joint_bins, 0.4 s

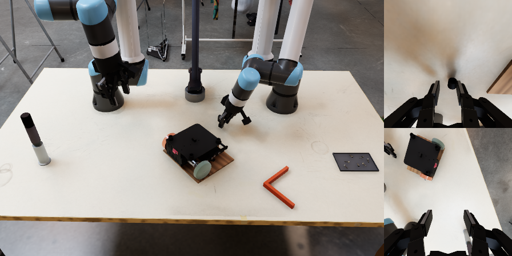R joints 3 -6 95 88 83 -62, 491 -233 351, -3 11 -99, 91 -41 -8, 60. L joints 20 -7 148 133 72 -116, 235 135 39, -23 -25 -94, 71 -70 1, 33. Camera 1334 13 937, -76 -2 -65, -2 100 0

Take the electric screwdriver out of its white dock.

67 103 151 121 98 58 180 128 128 128 128 128 128 98
